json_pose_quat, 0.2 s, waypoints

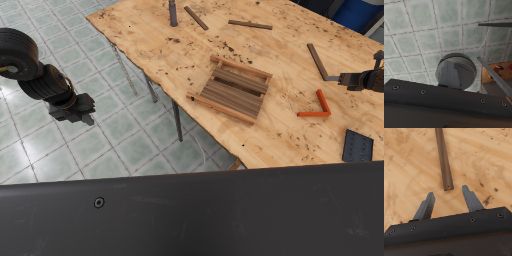R 590 -681 49, 71 -3 -71, -4 -100 0, 60. L 417 348 83, -1 0 -100, 27 -96 0, 0. Base. Camera 111 -4 613, 44 -3 -90, -6 -100 0
{"right": {"position": [0.590, -0.681, 0.049], "rotation": [0.006, 0.924, -0.019, 0.382], "gripper": 0.060}, "left": {"position": [0.417, 0.348, 0.083], "rotation": [0.001, -0.991, -0.135, 0.003], "gripper": 0.000}, "base": [0.000, 0.000, 0.000]}

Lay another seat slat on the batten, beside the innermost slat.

{"right": {"position": [0.612, -0.681, 0.040], "gripper": 0.043}}
